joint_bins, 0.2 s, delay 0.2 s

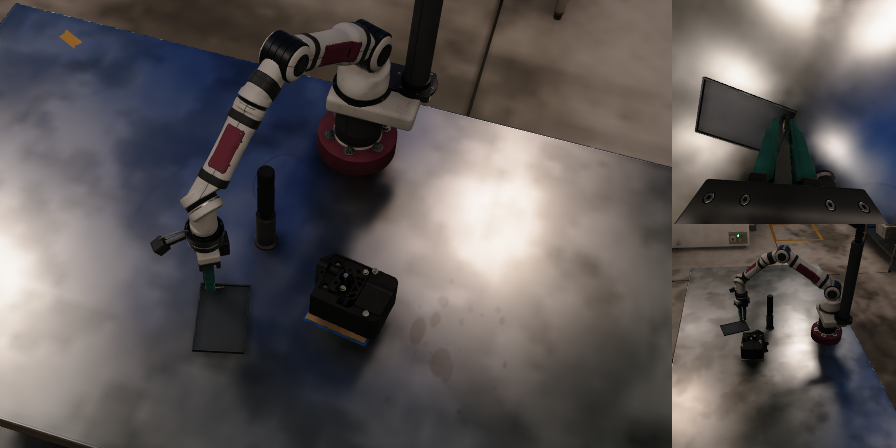R joints 20 53 81 -15 54 -155, 451 -164 34, 0 0 -100, -85 -52 0, 13. Camera 1371 277 1568, -59 -13 -80, -29 96 5

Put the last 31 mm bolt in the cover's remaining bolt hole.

127 130 127 128 127 123 42
